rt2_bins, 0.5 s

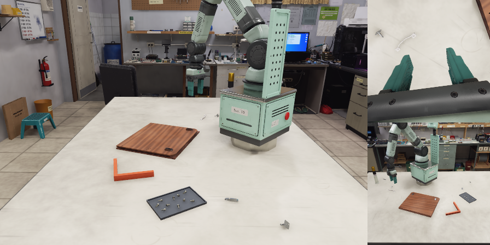R 378 -28 158, 0 0 -100, 0 100 0, 60. Camera -596 1012 487, 67 -66 -33, -70 -72 1

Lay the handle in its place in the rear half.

0 129 72 92 128 128 128 92
